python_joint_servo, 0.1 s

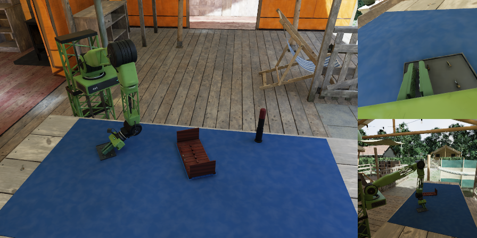R joints 9 65 123 -90 60 8, 639 -299 19, -19 -85 -50, -98 22 0, 10. Torso joints 727. Base. Camera 1900 -779 1097, -63 54 -56, 67 74 -3
arm.servo_j([0.152, 1.127, 2.138, -1.567, 1.044, 0.138])
arm.gripper.move(0.010)
torso.move(0.727)
base.move(0.000, 0.000, 0.000)

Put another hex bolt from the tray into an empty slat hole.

arm.servo_j([0.157, 1.139, 2.149, -1.620, 1.054, 0.173])
